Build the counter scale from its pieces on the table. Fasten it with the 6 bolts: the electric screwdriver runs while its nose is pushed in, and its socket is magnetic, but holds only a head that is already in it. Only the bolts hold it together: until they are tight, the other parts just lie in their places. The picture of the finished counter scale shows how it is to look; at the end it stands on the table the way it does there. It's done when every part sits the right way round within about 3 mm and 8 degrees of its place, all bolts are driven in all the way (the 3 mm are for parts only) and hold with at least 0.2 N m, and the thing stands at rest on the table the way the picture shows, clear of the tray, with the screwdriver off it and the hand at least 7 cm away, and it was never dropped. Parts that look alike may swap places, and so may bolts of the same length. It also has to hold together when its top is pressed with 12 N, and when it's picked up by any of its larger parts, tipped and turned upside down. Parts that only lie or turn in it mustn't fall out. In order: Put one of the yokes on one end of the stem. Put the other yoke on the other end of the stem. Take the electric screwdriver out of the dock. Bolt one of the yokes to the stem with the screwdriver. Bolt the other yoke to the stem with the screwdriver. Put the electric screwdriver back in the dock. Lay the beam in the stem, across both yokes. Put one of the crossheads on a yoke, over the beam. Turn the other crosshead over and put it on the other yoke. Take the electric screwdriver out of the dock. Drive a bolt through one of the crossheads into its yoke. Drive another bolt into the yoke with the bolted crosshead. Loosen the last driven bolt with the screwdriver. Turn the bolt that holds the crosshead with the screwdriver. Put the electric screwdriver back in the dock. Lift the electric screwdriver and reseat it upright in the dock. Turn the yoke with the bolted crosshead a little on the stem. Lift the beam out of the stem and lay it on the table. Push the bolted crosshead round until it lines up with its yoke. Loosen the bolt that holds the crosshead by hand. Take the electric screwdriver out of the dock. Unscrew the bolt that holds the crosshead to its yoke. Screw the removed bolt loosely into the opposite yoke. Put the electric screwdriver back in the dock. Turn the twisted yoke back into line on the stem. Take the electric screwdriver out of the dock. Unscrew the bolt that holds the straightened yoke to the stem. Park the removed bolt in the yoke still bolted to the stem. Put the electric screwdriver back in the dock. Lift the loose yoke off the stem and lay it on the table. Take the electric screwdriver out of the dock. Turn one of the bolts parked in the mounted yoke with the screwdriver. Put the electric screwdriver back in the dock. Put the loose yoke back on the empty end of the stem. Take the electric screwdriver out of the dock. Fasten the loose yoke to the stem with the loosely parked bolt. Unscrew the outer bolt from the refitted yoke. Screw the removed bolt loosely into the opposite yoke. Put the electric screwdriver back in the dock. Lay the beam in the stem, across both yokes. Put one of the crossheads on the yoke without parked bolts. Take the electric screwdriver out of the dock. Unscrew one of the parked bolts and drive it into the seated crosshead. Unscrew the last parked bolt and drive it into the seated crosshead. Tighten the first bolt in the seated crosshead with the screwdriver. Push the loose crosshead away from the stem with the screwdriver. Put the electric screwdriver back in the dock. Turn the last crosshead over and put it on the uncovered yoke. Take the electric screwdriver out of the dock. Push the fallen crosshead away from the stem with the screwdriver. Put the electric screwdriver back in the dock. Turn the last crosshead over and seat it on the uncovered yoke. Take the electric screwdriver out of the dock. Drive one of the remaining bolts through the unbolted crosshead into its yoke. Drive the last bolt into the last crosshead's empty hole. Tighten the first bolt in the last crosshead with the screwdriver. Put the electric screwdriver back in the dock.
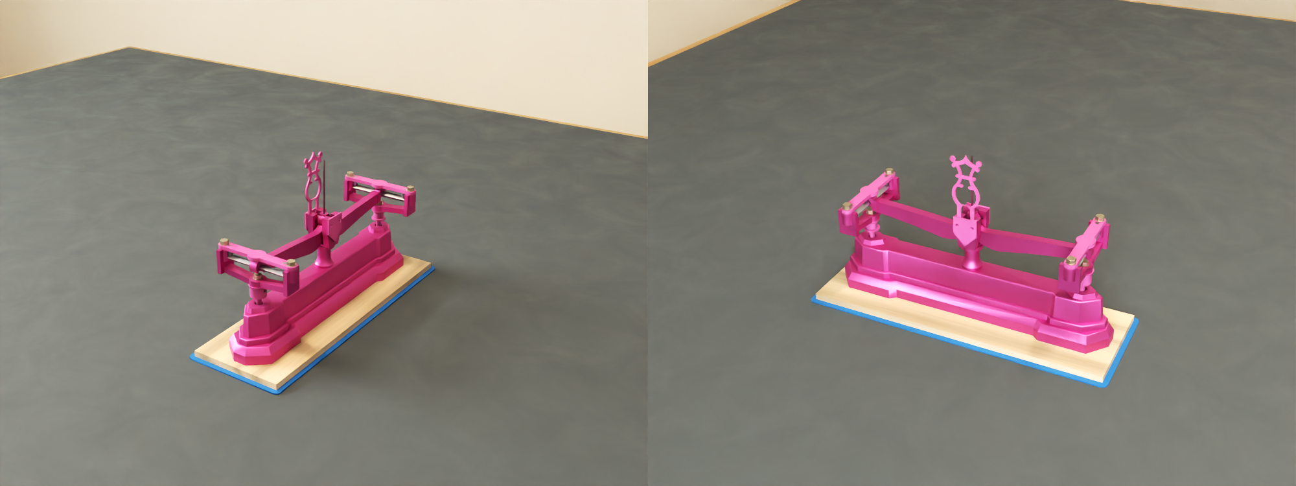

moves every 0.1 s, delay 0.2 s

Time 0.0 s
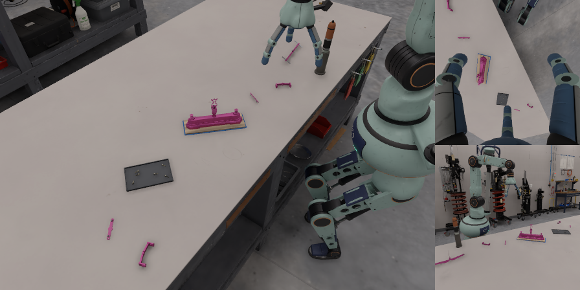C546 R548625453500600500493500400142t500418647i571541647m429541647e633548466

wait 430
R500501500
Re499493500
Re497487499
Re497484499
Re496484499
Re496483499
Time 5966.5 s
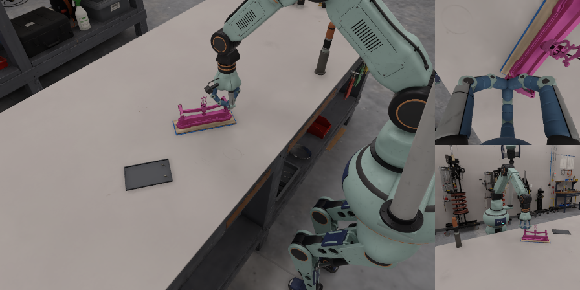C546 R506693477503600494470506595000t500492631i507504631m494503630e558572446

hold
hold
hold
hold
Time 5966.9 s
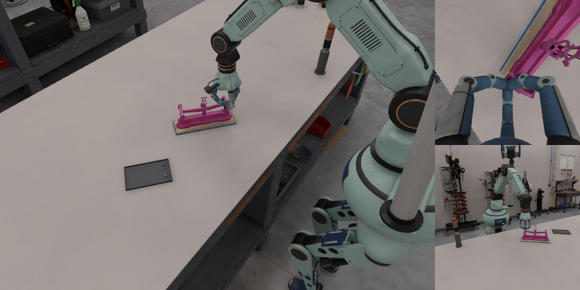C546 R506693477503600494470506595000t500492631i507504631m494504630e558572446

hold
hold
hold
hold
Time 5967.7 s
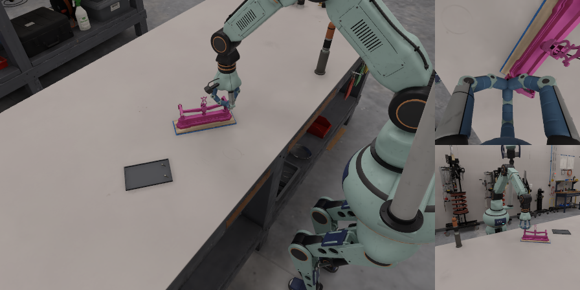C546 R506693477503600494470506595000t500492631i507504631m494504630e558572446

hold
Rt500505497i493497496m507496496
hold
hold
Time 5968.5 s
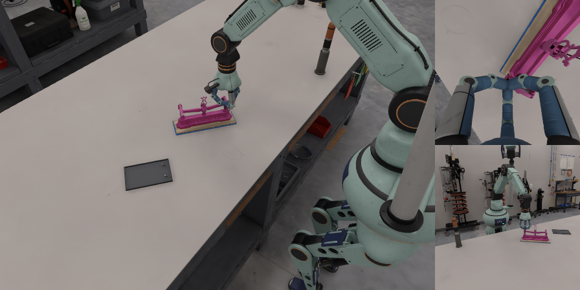C546 R506693477503600494470506595000t500492631i506504631m495503631e558572446

Rm507497495
hold
hold
hold
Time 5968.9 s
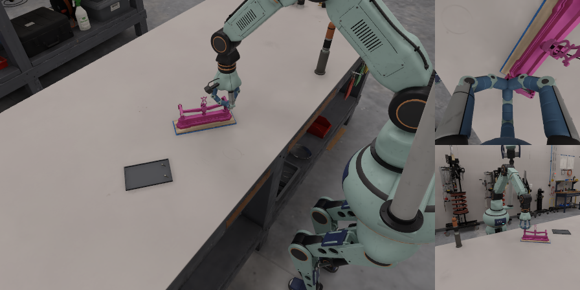C546 R506693477503600494470506595000t500493631i506504631m495503631e558572446

hold
hold
hold
hold
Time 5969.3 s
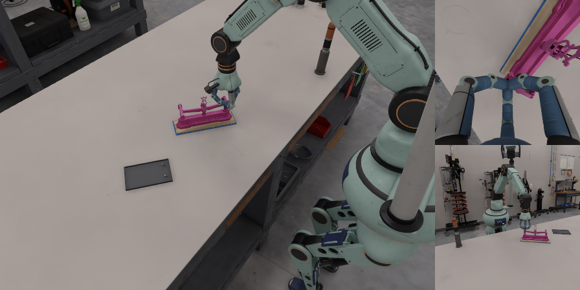C546 R506693477503600494470506595000t500493631i506504631m495503631e558572446

hold
hold
hold
hold
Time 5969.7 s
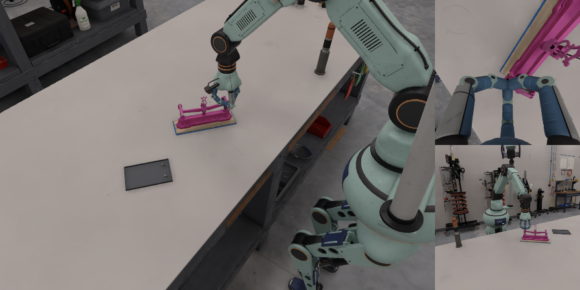C546 R506693477503600494470506595000t500493631i506504631m495503631e558572446

hold
Ri493495495m507496496
Rt500503498i495496497m505497497
Rt500502500i497498499m503498499
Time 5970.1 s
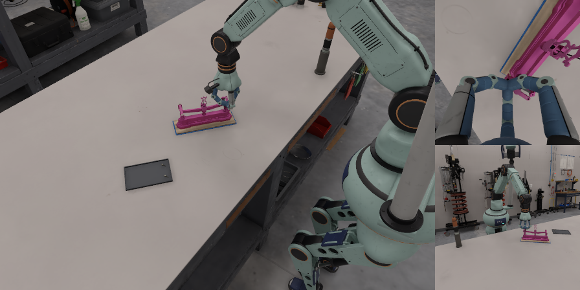C546 R506693477503600494470506595000t500494631i505504630m495503630e558572446

Rm502499499
Rt500502499m503499499
hold
hold
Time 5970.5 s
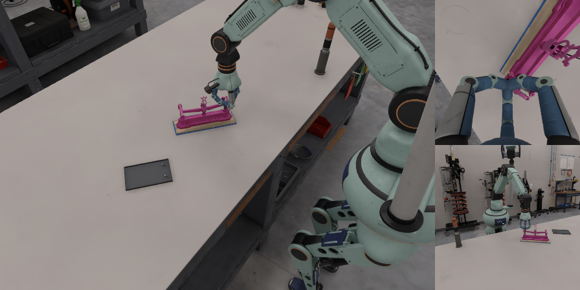C546 R506693477503600494470506595000t500494631i505503631m495503631e558572446

hold
hold
hold
hold
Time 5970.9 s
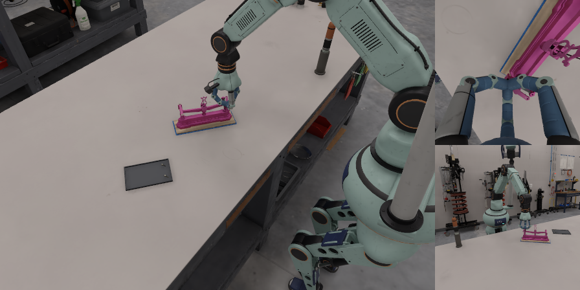C546 R506693477503600494470506595000t500494631i505503631m495502631e558572446

hold
R500501499500499500500
R500501499500498500500
R500501500500498500500
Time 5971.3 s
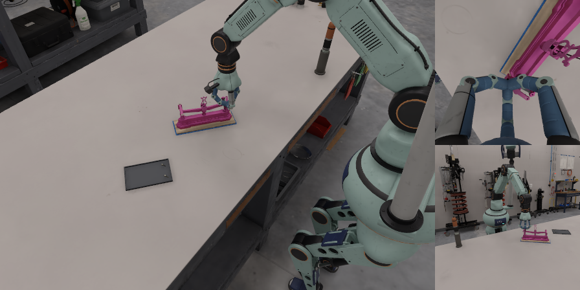C546 R506693477503600494470506595000t500494631i505503631m495502631e558572446

R500501500500498500500
hold
hold
hold
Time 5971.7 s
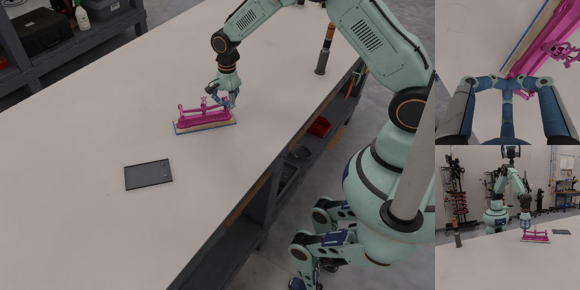C546 R506693477503600495467506594000t500494631i505503631m495502631e558572446

hold
hold
hold
hold
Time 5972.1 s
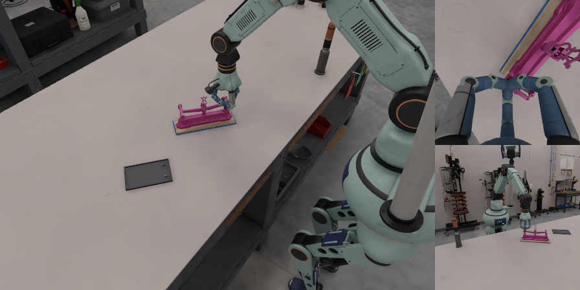C546 R506693477503600495467506594000t500494631i505503631m495502631e558571446

hold
hold
hold
hold
